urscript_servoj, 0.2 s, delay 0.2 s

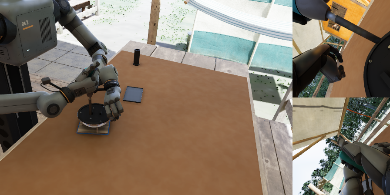R joints 1 68 -39 131 36 32 106, 433 -80 1044, -15 94 31, 98 10 15, 0, tips 71 93 78, 24 39 89, 6 29 77, -12 27 70. L joints 34 24 -58 100 15 -27 1, 571 -142 869, 56 -31 -77, -17 86 -47, 1, tips 17 -34 108, 25 -59 109, 6 -43 75, -13 -40 66. Torso joints 611. Base. Camera 845 -837 1478, -20 81 -55, 95 30 10
servoj([0.0123, 1.1938, -0.6881, 2.2851, 0.6361, 0.5541, 1.8493]) # right
rq_move(255) # right
set_thumb([0.071, 0.093, 0.078]) # right
set_index([0.024, 0.039, 0.089]) # right
set_middle([0.006, 0.029, 0.077]) # right
set_ring([-0.012, 0.027, 0.070]) # right
servoj([0.6020, 0.4213, -1.0156, 1.7487, 0.2617, -0.4756, 0.0232]) # left
rq_move(253) # left
set_thumb([0.017, -0.034, 0.108]) # left
set_index([0.025, -0.059, 0.109]) # left
set_middle([0.006, -0.043, 0.075]) # left
set_ring([-0.013, -0.040, 0.066]) # left
set_torso([0.611])
set_base([0.000, 0.000, 0.0000])

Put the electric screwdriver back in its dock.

servoj([0.0032, 1.2032, -0.6607, 2.3127, 0.6478, 0.5287, 1.8496]) # right
set_thumb([0.066, 0.096, 0.079]) # right
set_index([0.024, 0.038, 0.081]) # right
set_middle([0.006, 0.030, 0.069]) # right
set_ring([-0.012, 0.028, 0.065]) # right
servoj([0.6005, 0.4216, -1.0152, 1.7502, 0.2601, -0.4754, 0.0232]) # left
set_thumb([0.017, -0.033, 0.107]) # left
set_base([0.000, 0.000, 0.0001])
